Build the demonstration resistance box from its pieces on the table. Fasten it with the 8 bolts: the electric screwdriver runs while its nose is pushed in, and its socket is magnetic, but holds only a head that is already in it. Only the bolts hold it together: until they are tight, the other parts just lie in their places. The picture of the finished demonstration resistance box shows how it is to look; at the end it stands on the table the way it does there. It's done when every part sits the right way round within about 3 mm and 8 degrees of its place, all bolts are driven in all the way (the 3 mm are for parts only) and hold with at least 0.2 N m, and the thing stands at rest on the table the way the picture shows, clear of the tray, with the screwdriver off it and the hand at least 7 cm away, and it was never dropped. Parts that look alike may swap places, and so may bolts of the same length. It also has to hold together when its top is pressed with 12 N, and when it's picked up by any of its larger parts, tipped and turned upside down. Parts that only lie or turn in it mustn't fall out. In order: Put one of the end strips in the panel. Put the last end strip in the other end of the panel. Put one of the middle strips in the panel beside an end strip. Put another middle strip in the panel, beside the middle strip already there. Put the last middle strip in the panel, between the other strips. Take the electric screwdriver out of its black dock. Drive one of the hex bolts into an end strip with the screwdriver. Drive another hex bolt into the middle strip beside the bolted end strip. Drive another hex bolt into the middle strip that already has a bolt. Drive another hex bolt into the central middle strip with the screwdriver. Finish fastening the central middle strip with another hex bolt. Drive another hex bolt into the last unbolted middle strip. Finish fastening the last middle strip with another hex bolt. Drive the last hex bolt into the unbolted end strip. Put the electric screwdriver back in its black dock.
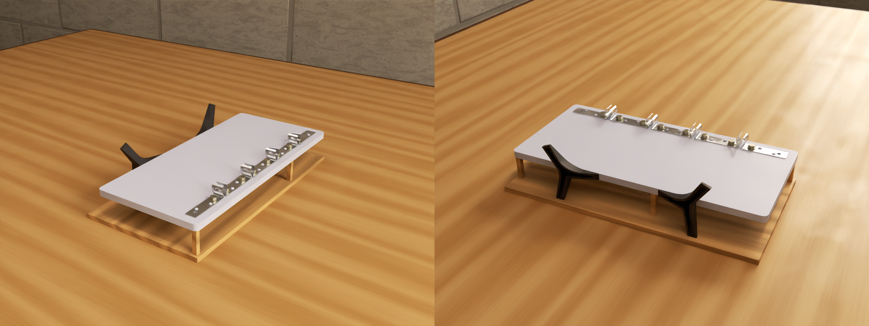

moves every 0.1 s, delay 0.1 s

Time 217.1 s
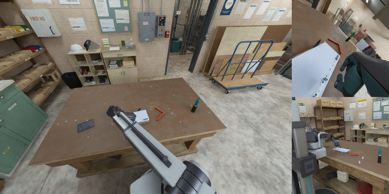C542 R471692382514599499594487531000t517536604i519559604m506536586r491532578l482532571e456642352

R494500499 B500494500
R495500500 B500494500
R496500500 B500494500
R495500500 B500494500
R496500500 B500494500
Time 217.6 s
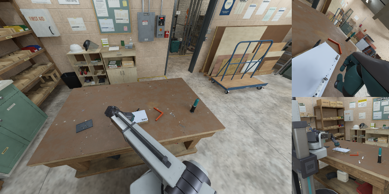C542 R464692382514599499595487530000t517536604i519559604m506536586r491532578l482532571e449642353

R496500500 B500495500
R496500500 B500496500
R496500500 B500496500
R497500500 B500496500
R498500500 B500496500
